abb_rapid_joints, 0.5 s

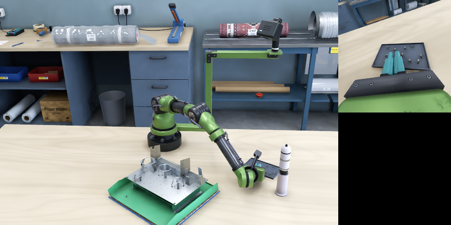R joints -36 73 10 61 10 113 6, 217 431 20, -89 30 -34, 32 95 0, 6. Camera 1553 246 907, -90 -13 -42, -12 99 -4
MoveAbsJ [-36.2,72.5,10.2,60.8,10.1,112.9,6.0], vmax, fine, tool0;
g_MoveTo 6.1;

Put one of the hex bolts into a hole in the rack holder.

MoveAbsJ [-36.0,69.0,10.2,63.1,9.1,113.7,6.4], vmax, fine, tool0;
g_MoveTo 0.0;
